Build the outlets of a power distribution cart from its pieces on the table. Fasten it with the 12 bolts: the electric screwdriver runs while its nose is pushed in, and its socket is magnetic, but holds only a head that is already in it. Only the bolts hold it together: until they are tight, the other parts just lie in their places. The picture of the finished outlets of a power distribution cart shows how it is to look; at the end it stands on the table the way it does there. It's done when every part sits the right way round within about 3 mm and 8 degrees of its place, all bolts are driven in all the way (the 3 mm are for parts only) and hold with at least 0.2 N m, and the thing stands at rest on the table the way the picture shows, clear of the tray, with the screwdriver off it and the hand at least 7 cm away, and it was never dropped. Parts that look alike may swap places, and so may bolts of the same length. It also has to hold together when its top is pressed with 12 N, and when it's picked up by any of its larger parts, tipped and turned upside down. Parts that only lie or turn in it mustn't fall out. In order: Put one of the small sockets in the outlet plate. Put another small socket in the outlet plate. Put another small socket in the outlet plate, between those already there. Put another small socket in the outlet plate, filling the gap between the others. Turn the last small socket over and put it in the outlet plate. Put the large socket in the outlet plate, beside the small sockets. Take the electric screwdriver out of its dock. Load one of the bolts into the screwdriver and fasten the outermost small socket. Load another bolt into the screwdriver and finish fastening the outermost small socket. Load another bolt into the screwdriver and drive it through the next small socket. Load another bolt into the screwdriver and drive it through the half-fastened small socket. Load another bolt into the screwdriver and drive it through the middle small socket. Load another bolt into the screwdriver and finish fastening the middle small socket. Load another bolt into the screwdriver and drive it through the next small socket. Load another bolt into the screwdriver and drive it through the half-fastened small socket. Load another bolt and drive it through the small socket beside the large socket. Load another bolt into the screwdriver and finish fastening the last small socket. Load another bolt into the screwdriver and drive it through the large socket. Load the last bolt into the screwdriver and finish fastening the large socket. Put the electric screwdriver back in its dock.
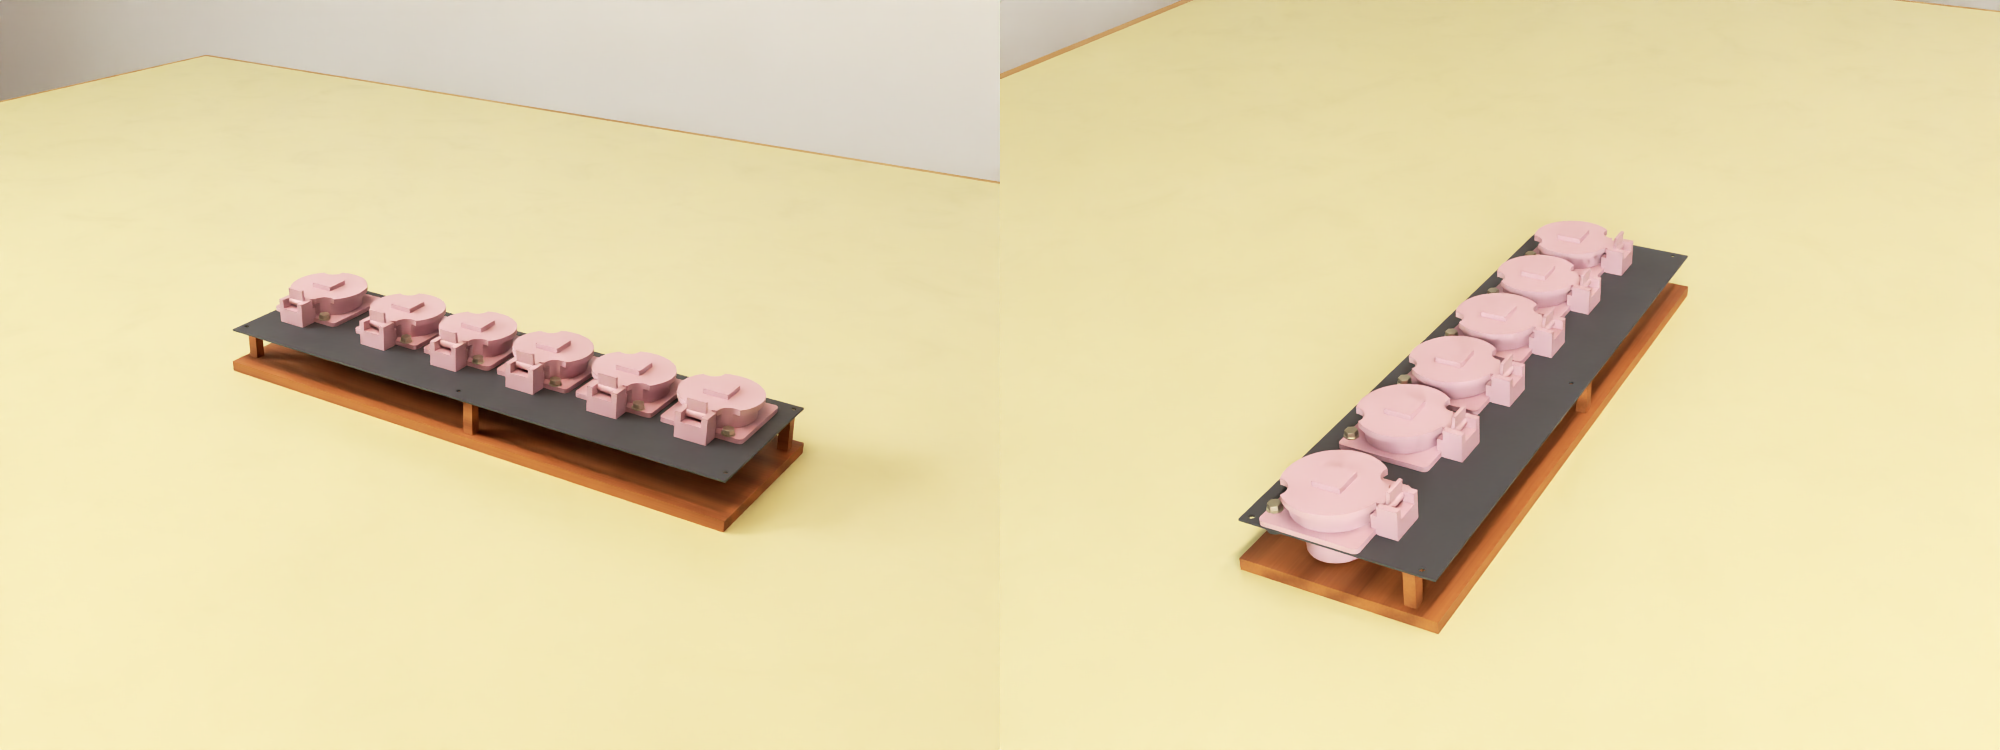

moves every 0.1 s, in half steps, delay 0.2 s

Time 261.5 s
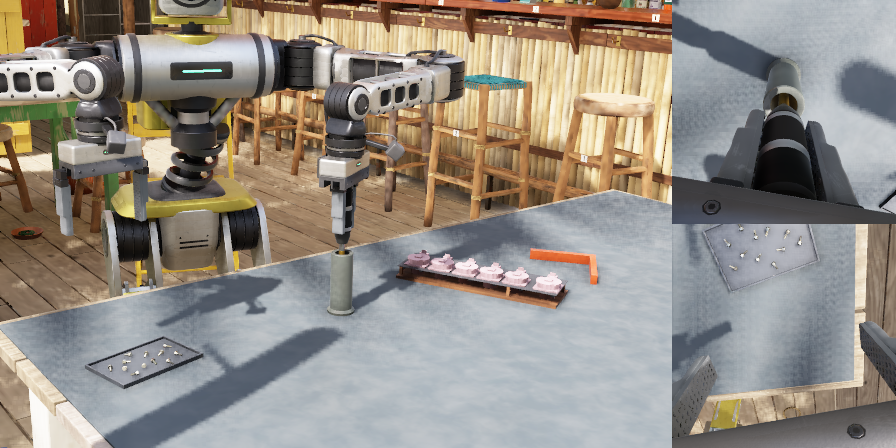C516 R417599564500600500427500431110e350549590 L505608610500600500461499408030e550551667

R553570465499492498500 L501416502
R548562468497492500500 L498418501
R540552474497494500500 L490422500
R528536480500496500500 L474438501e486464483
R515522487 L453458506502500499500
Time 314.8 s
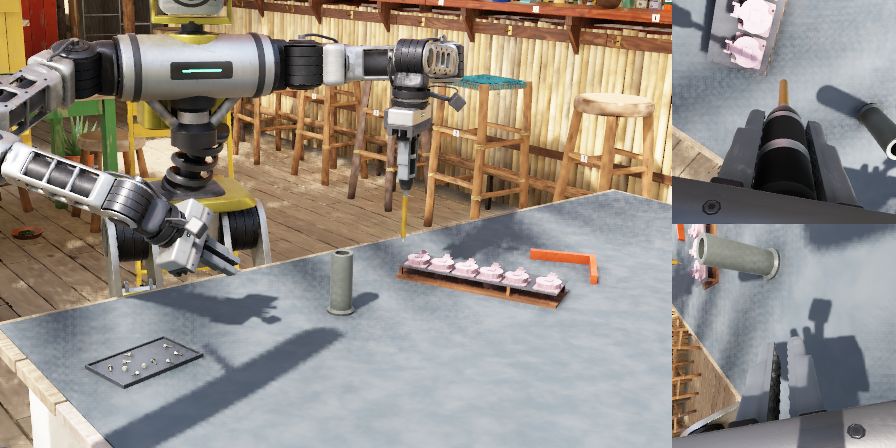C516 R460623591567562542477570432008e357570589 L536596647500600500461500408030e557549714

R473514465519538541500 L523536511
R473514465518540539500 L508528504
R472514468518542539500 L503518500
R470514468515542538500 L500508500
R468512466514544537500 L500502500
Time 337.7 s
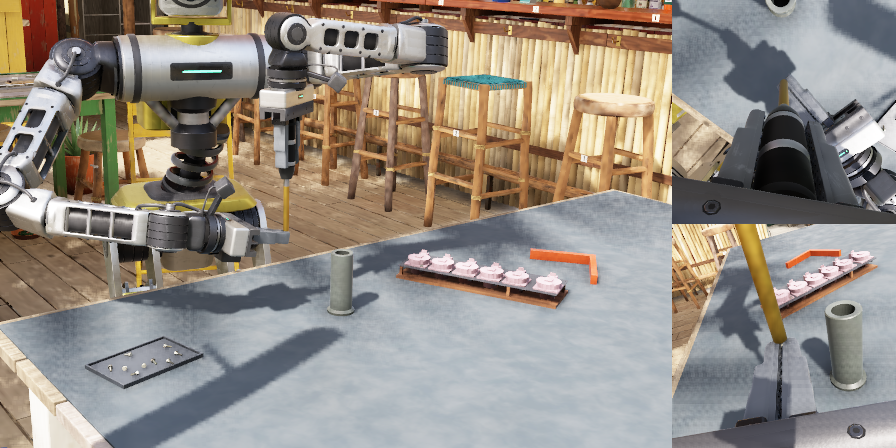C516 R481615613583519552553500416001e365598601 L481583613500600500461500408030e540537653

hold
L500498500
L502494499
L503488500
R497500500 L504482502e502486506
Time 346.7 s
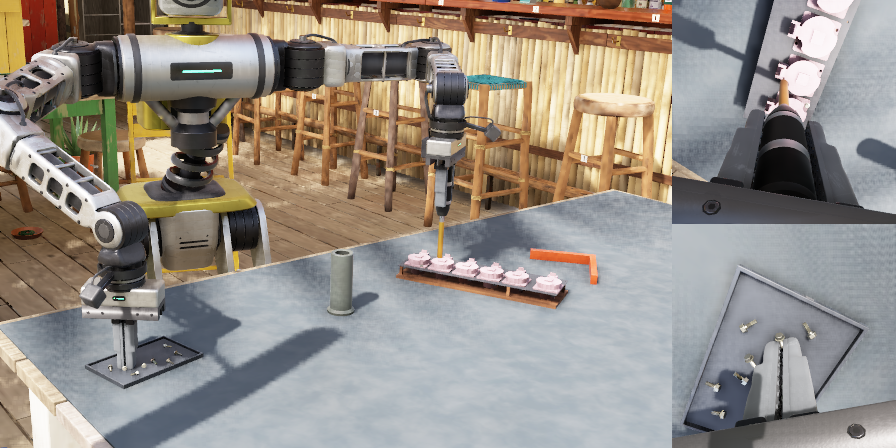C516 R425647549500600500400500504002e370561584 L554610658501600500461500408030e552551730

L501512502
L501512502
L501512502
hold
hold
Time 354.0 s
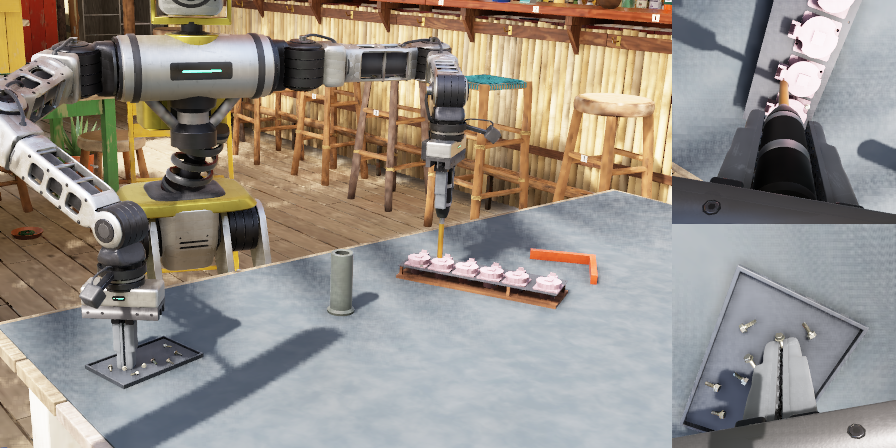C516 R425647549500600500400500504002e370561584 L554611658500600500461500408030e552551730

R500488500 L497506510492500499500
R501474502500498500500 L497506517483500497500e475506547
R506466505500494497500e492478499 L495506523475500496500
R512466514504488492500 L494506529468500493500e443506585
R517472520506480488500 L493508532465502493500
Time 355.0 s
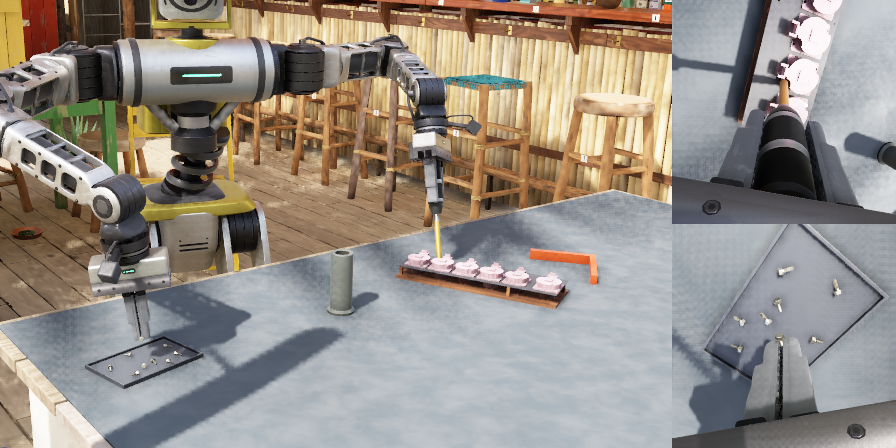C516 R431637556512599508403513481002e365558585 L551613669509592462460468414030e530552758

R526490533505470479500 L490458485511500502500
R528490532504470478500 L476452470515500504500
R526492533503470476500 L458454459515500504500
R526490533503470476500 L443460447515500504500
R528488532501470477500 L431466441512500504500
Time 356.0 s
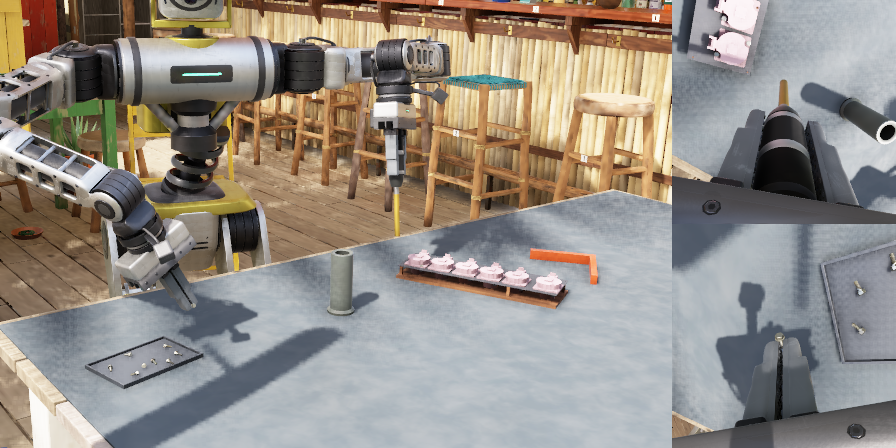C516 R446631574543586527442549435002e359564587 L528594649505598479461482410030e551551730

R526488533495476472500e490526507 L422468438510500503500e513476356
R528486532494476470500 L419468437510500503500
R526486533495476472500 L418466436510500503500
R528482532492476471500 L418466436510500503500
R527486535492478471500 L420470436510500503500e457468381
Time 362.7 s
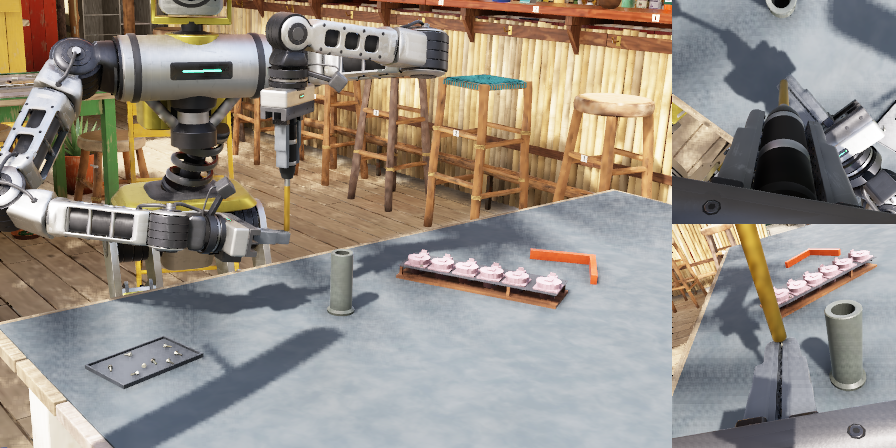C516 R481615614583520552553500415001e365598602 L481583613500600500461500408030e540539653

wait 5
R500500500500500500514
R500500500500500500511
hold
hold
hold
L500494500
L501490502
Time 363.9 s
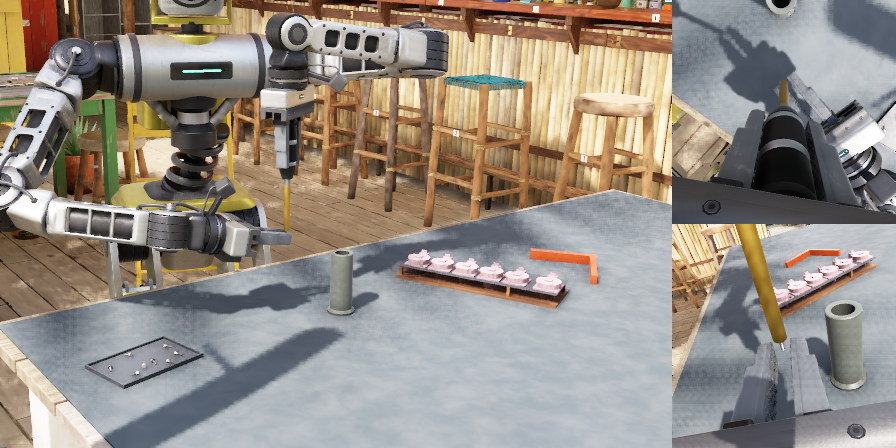C516 R481615614583520552553500415012e365598602 L481583613500600500461500408030e540539653

R497498500 L504484502
R492498496 L515484507
R482498486500500503500 L532488514
R473502472497500510503 L551496523
R462512453492500520500e475458476 L572508532
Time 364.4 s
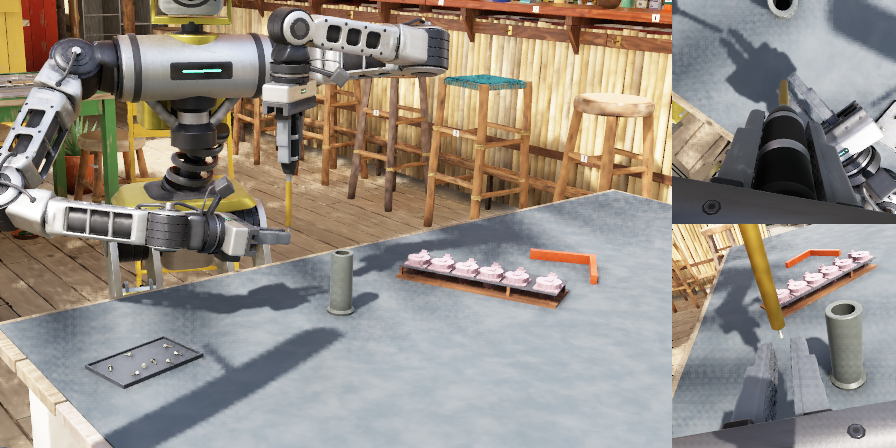C516 R480615613583520552553500415012e365598602 L482581614500600500461500408030e541538654

R450522437488502531494 L585516540
R442528421485504540500 L591522546
R439532414482504547500 L594524546
R438532409482506550500 L595524543
R437532408480508551500 L593524542
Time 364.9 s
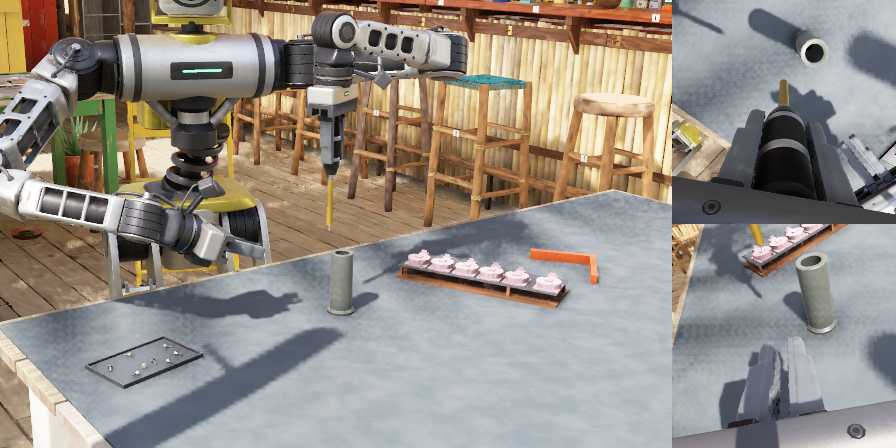C516 R469619599577542549551505414008e359587596 L502583623500600499461499408030e552543673

R436530406479508549500 L592522540
R436526406479510549500 L592520540
R436526406476510549500 L593520542
R434528407476510549500 L595520543
R432528408475512547500 L595522543
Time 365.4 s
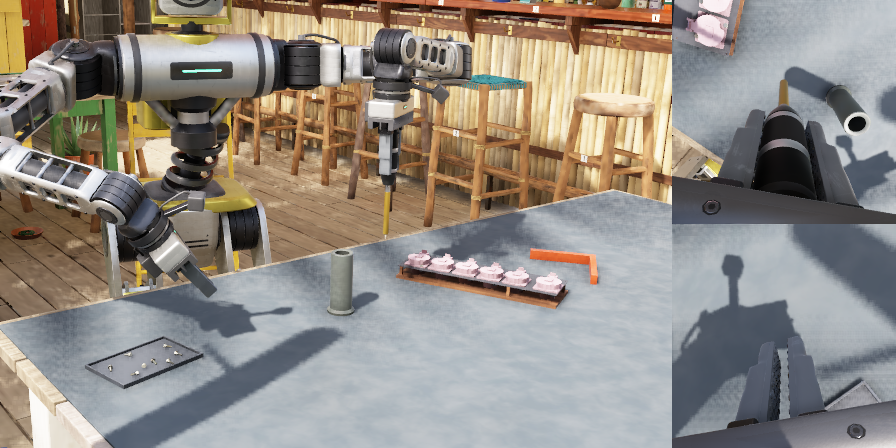C516 R451627574551580533541511409008e359572589 L528590634500600500461500408030e558548698

R435528411474512546500 L587526539
R440528415474512543500 L569532532
R448528427479510537500 L549534524
R462528446484506526500 L529536514
R477528467489504515500 L511534505
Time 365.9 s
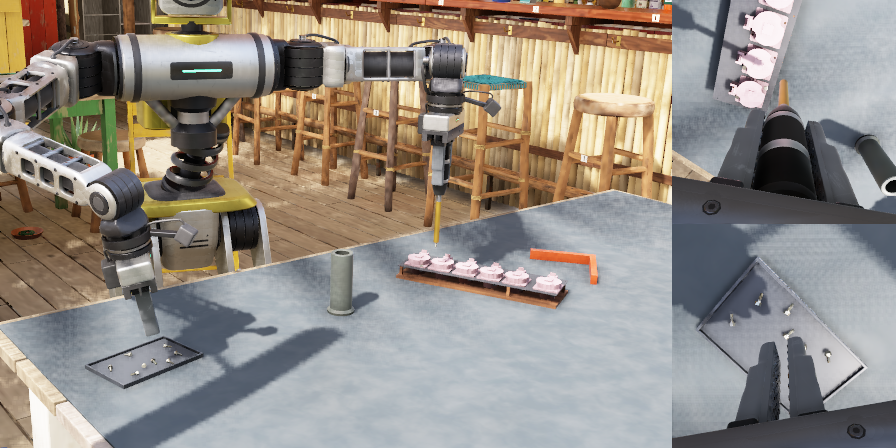C516 R433634550514599508526505404008e367565585 L551598645500600500461500408030e556550716

R491520484 L503522500
R498512497500500503500 L500510500
L500504500
R501502502
hold
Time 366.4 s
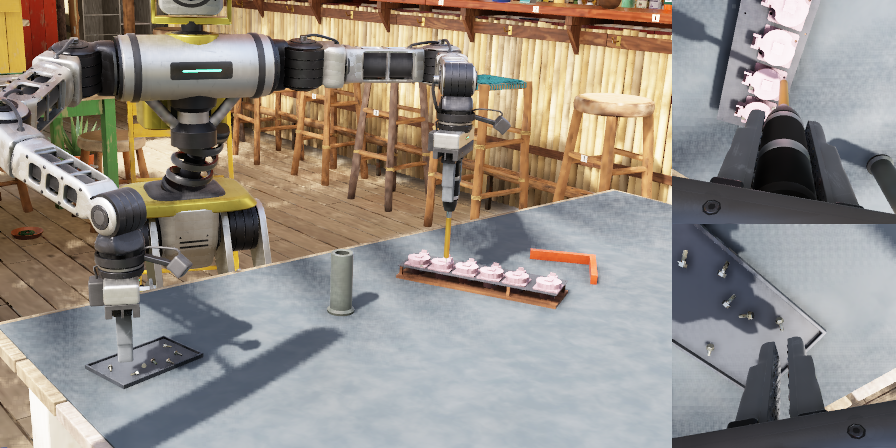C516 R427640542500600501522500403008e372565585 L555605646500600500461500408030e556551718

hold
hold
hold
hold
hold
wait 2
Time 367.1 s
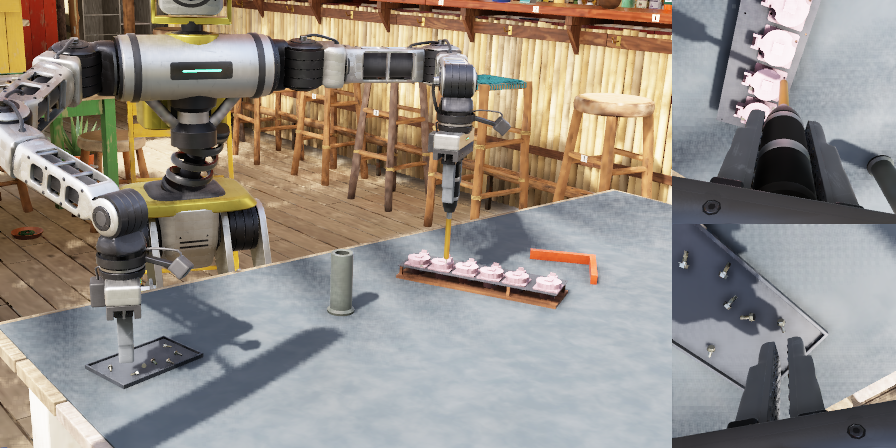C516 R427640542500600501523501403008e373566585 L555605646500600500461500408030e556551718

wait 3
R500504500 L500502500
R502510499 L500504500
R502518499 L498508501
R502524499 L498510501
R501524502 L500508500
R501520502498500501500 L500504500
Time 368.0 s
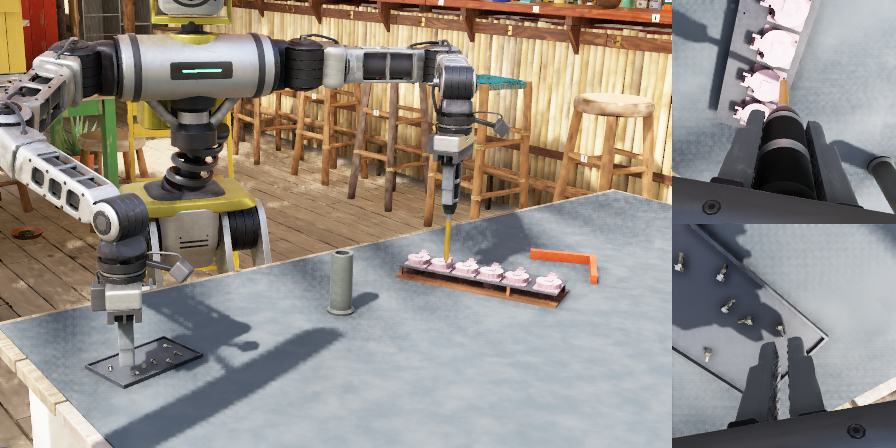C516 R427642542500600501523501403008e373567585 L555606646500600500461500408030e556551718

R500514500 L500504500
L500504500
R500502500 L500502500
R500500500500500500492 L499502498
hold
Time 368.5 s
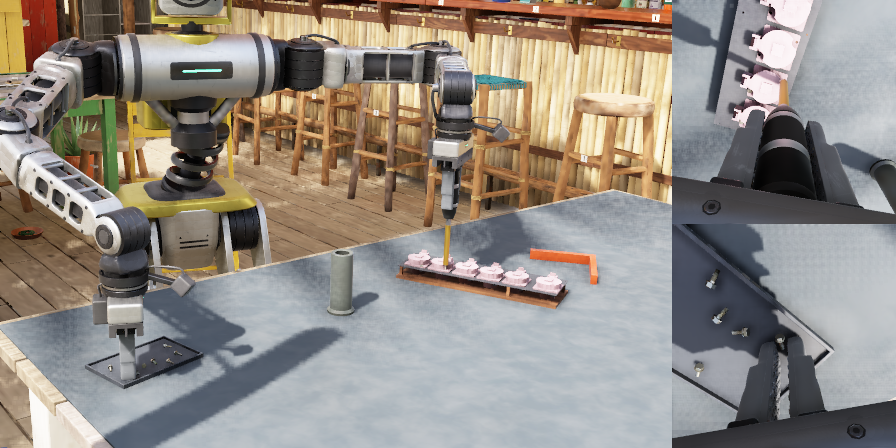C516 R427647542499600500523500403008e375569585 L555609646500600500461500408030e556551719

L502500499
L501498502
L500498503
L498498501
L497500500
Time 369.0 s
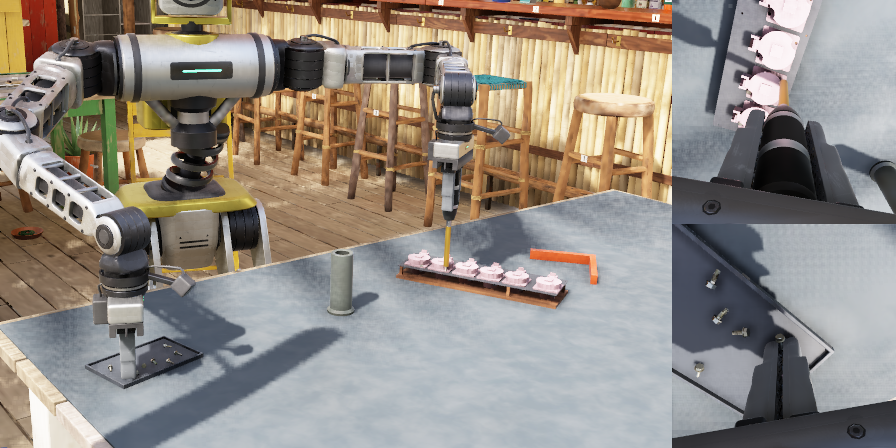C516 R427647542499600500523500403002e375569585 L555609646500600500461500408030e556551718

L499500498
L500500497
hold
L502500499
L500502500
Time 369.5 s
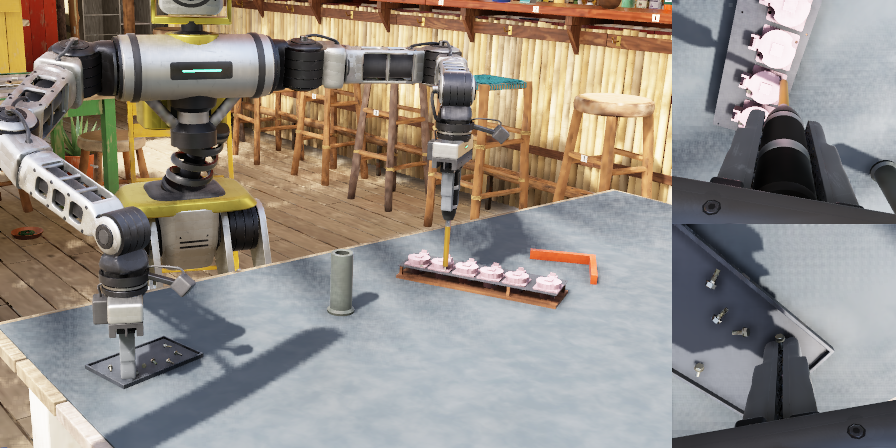C516 R427647542499600500523500403002e375569585 L555609646500600500461500408030e556552718

hold
L498502501
hold
hold
hold
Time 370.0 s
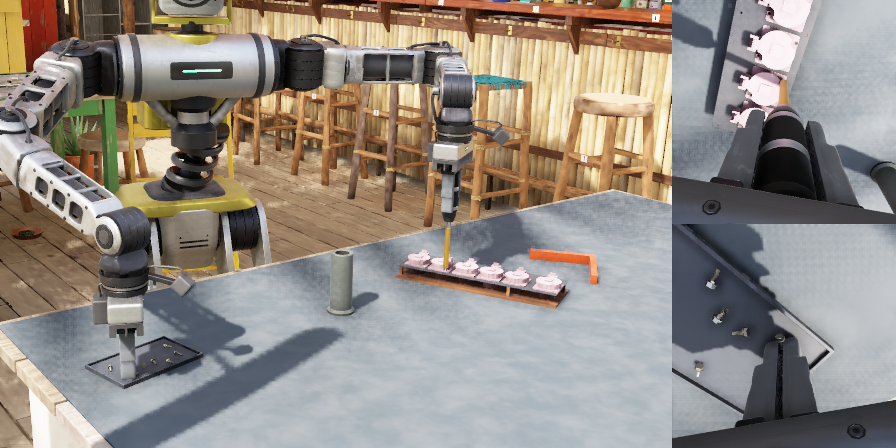C516 R427647542499600500523500403002e375569585 L555610646500600500461500408030e556552718

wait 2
L503498500
hold
L501498502
L498500501
hold
L497500500
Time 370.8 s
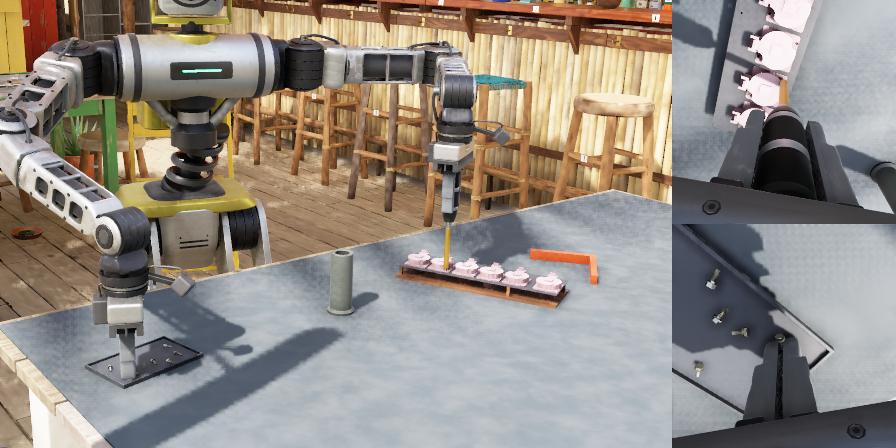C516 R427647542499600500523500403002e375569585 L555610646500600500461500408030e556552718

L499498498
L500500497
hold
L500504500
L500508500
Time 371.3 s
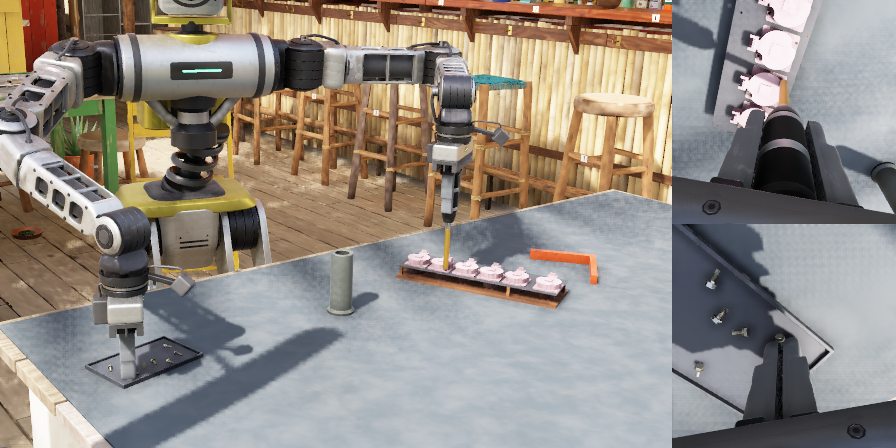C516 R427647542499600500523500403002e375569585 L555610646500600500461500408030e556552718

L500512500
L500512500
L500512500
hold
hold
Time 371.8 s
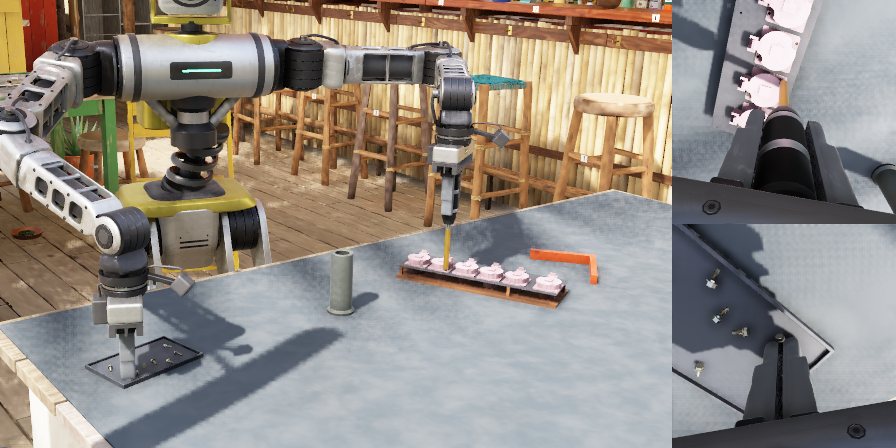C516 R427647542500600500523500403002e375569585 L555611646500600500461500408030e556552718

hold
L500510500
hold
L501510502
hold
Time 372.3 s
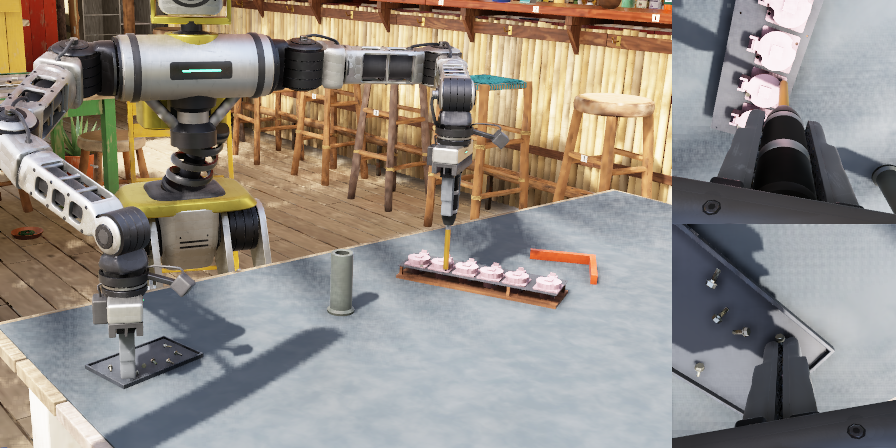C516 R427647542500600500523500403002e375569585 L555611646501600500461500408030e556552718

hold
L500510500
hold
hold
hold
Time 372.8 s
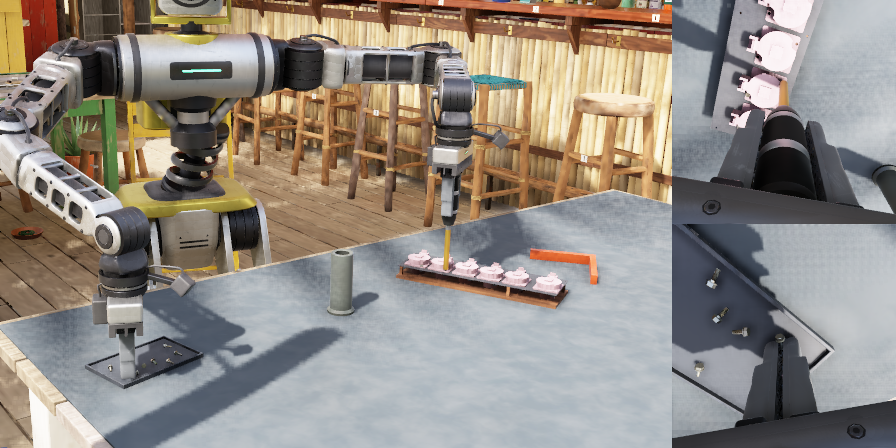C516 R427647542500600500523500403002e375569585 L555612646501600500461500408030e556552718

hold
hold
hold
hold
hold
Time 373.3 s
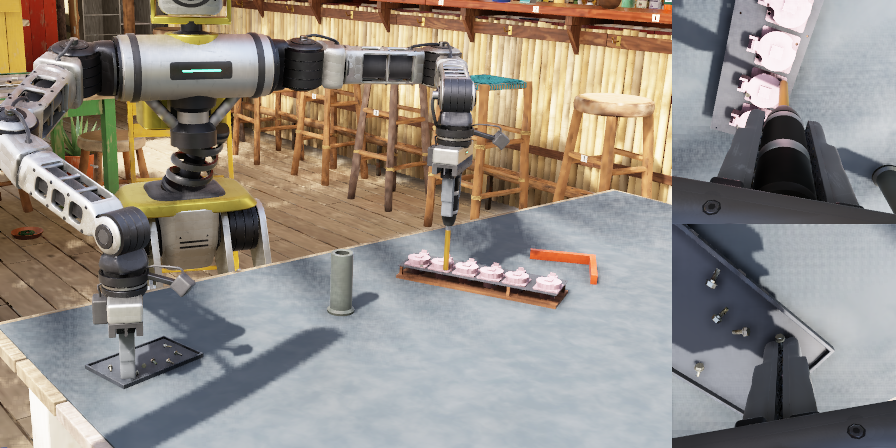C516 R427647542500600500523500403002e375569585 L555612646501600500461500408030e556552718

hold
hold
hold
L500510500
hold
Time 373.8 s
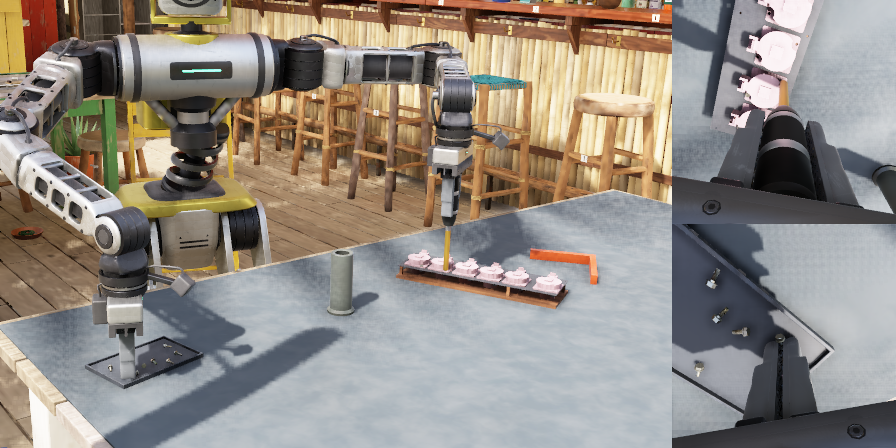C516 R427647542499600500523500403002e375569585 L555612646500600500461500408030e556552718

hold
hold
hold
hold
hold
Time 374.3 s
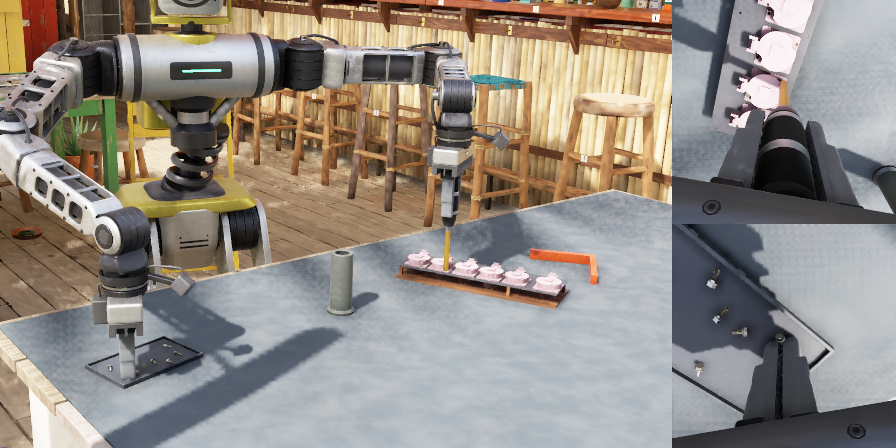C516 R427647542500600500523500403002e375569585 L555612646500600500461500408030e556552718

hold
L500510500
hold
hold
L500508500
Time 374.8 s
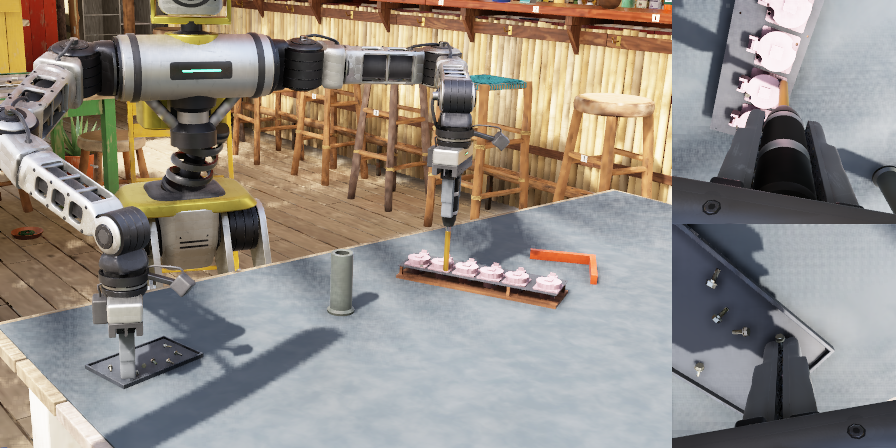C516 R427647542500600500523500403002e375569585 L555612646500600500461500408030e556552718

L500506500
L500502500
L500502500
L501502502
hold
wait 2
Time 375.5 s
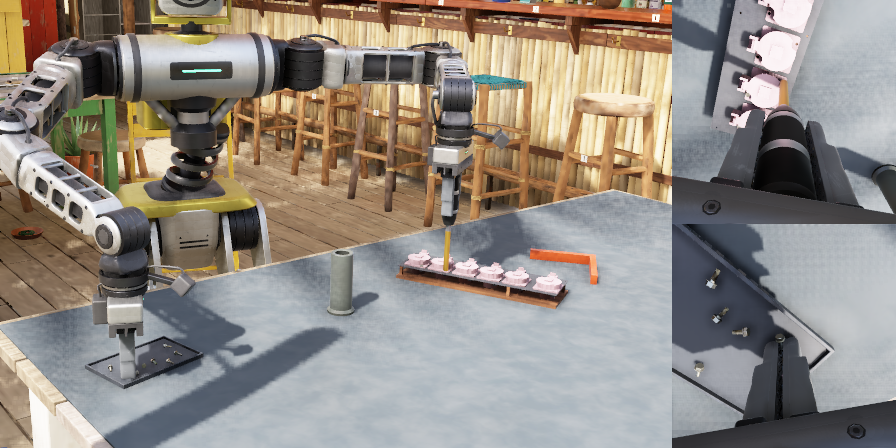C516 R427647542499600500523500403002e375569585 L555611646500600500461500408030e556552718

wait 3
L500504500
R500498500 L499504498502500499500
R502494499 L497504495505500497500
R503482500500500497500 L493504490510500493500
R505470507502500496500e488480496 L488506484516500488500e510498451
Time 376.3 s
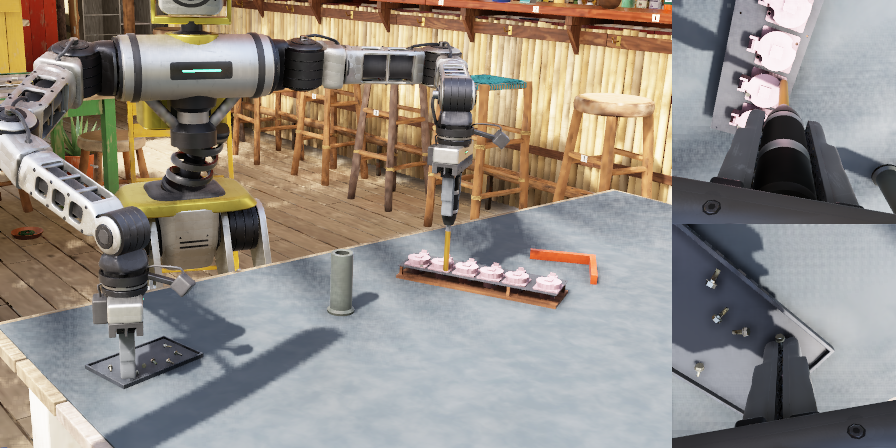C516 R427646542499600500523500403002e375569585 L555611646501600500461500408030e556552718

R513464518506498491500 L482508478521500485500
R523466533510496486500 L480508475526502481500
R535472549514494478500 L479510473528500480500
R544478562519492472500 L481510474525500480500
R547482567520490469500 L483508480520500483500
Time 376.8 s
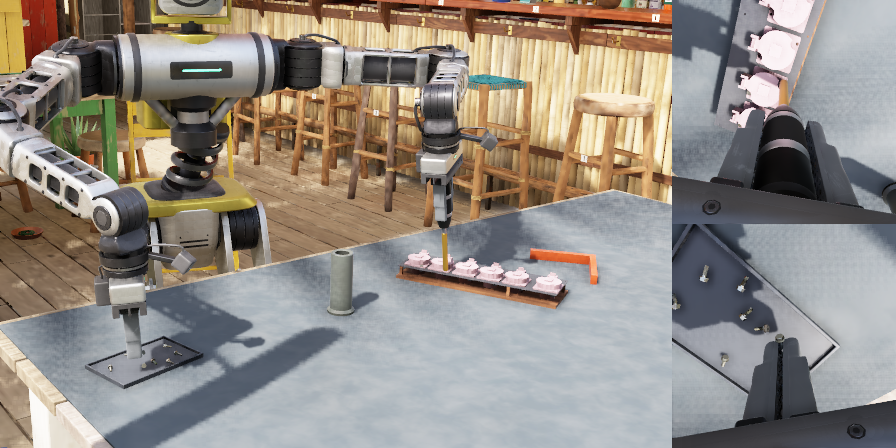C516 R430639545506600503524502403002e371565585 L552612641513598517462521410030e558552702

R547480567518490467500 L488500486515500490500
R546480565518492467500 L493484493
R546478565518492467500 L496468498497500502500
R546476565517492466500 L490456500490500507500
R544476565517492466500 L479448498487500509500
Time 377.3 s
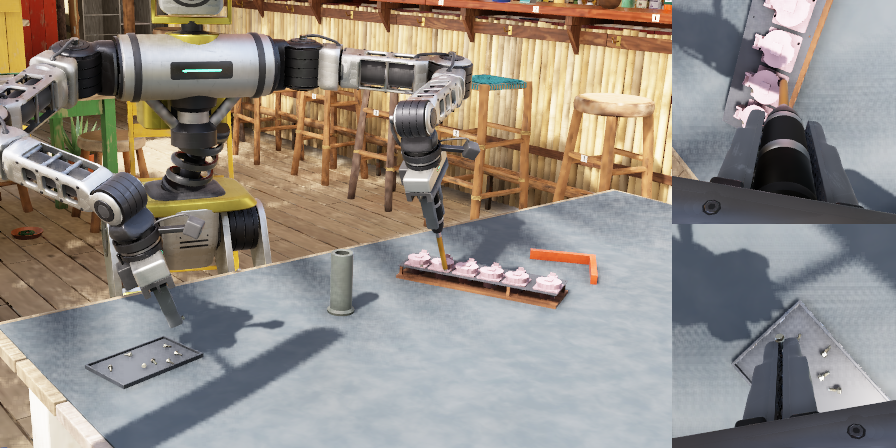C516 R443633563533592521534509406002e364568587 L548612637525591533466540415030e557554687

R544476565516492467500 L457448488485500510500
R546476565515494465500 L436454479487500509500
R548476564515494465500 L423460471490500510500
R547476562515494465500 L414464465490500510500e492476457
R545474564515494465500e498532514 L411464465490500510500e487464450
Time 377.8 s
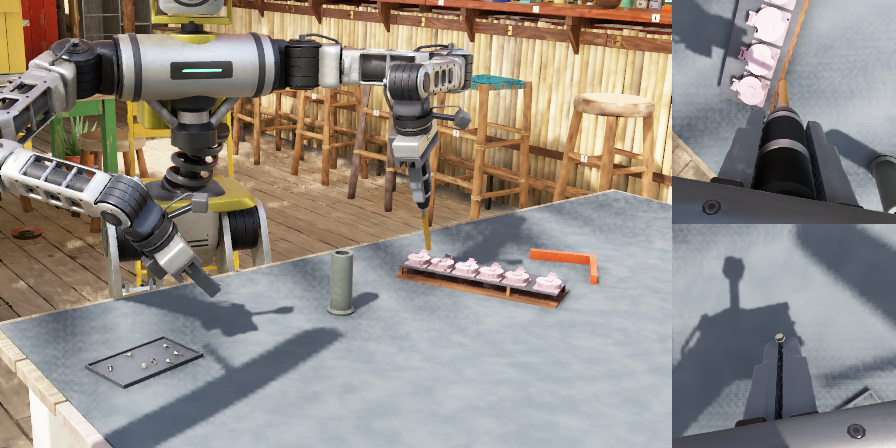C516 R456627580558573536543510410002e359575590 L539600635518596522464527411030e557550689

R542474566516494464500 L410462466490500507500
R542474563515496465500 L408460464490500507500
R542476563513496464500 L407460463489500508500
R542476563512496465500 L409462462490500510500e473476441
R540480560512498469500 L410464463490500510500
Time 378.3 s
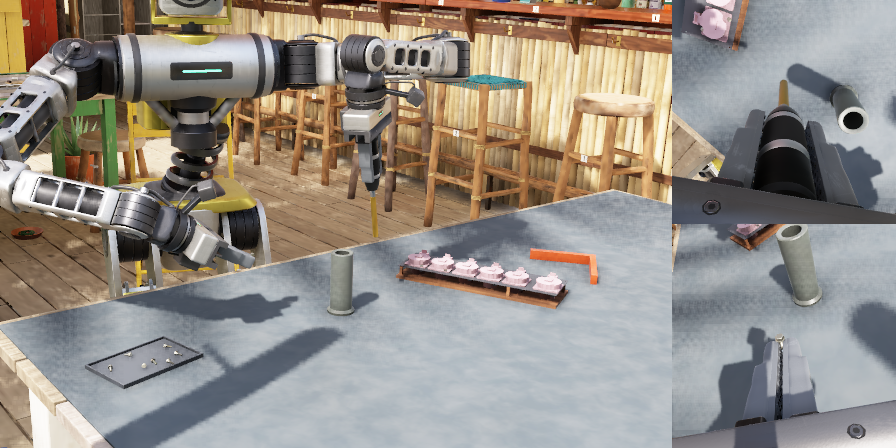C516 R468620597575546548551506414002e359585595 L515590625510599513462516409030e553544675

R538484549510498476500 L411464465490500507500
R533490540506500484500 L414466468490500507500
R525498524503500490500 L427476473490500507500
R515500514 L444486481492500506500
R508500504 L466492487
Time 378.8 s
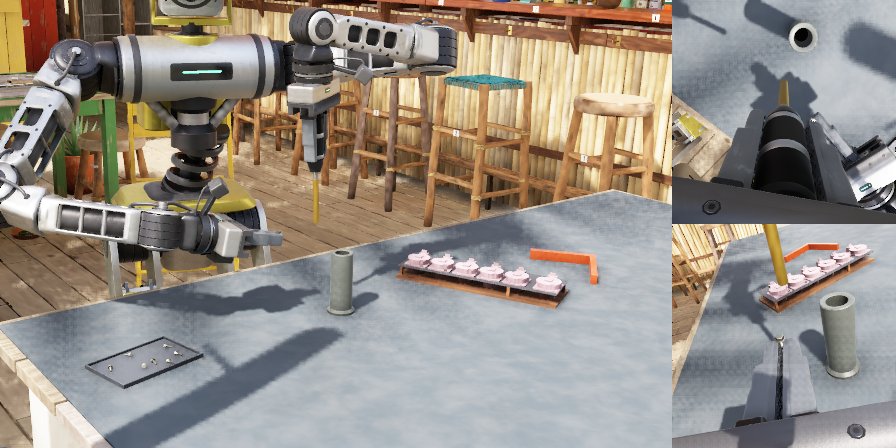C516 R479615612583521552553500415002e364597601 L490580616503600504461505408030e544538658

L484498494
L495500496
hold
L500500500
hold
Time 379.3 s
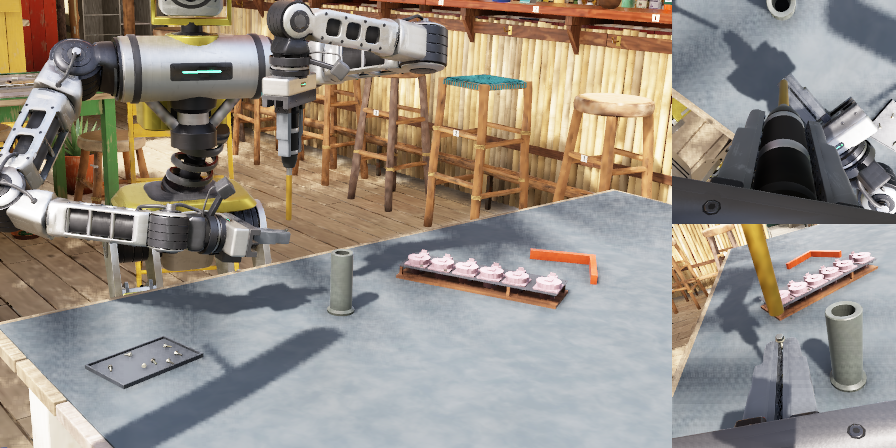C516 R481615614583519553554500416002e366598602 L482578613501600500461500408030e540537653

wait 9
L500500500
L498504501
L497508502
L496512501
L496512501
